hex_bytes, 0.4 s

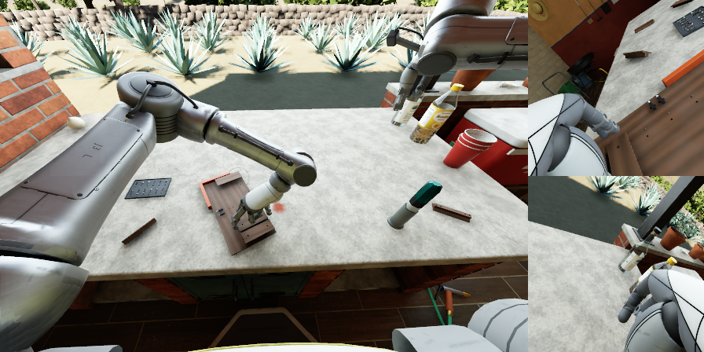R 386 226 503, 0 100 0, 61 0 79, 30, tips 14 19 123, 16 83 123, 7 47 80, -11 44 71. L -37 503 302, -12 99 -6, 87 13 48, 100, tips 9 7 134, 26 -107 137, 7 -112 136, -11 -45 64. Base. Camera 543, 0 72 69, 100 0 0

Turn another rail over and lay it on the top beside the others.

7FA8007FF800800800B5C8008008008008008008008008008008008008017EA7148008008000048018107F67FD7E57F68007FA7F480180F845800800800
